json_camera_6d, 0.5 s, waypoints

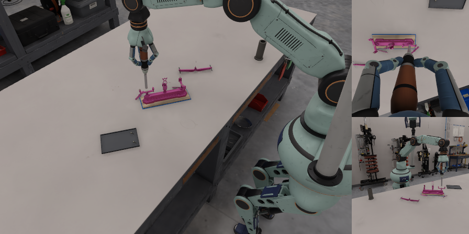R -131 -221 1048, -1 67 74, -97 -18 15, 22, tips 0 -25 144, 14 7 142, -14 7 142. Base. Camera 836, -1 -69 -73
{"arm": {"position": [-0.131, -0.221, 1.048], "rotation": [-0.238, 0.720, -0.651, -0.971, -0.181, 0.154], "gripper": 0.022, "thumb": [0.000, -0.025, 0.144], "index": [0.014, 0.007, 0.142], "middle": [-0.014, 0.007, 0.142]}, "base": [0.000, 0.000, 0.000]}

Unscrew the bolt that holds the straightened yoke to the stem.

{"arm": {"position": [-0.130, -0.222, 1.051], "rotation": [-0.784, 0.452, -0.426, -0.620, -0.589, 0.519], "gripper": 0.007, "thumb": [0.000, 0.004, 0.128], "index": [-0.005, -0.010, 0.126], "middle": [0.006, -0.010, 0.125]}, "base": [0.000, 0.000, 0.000]}
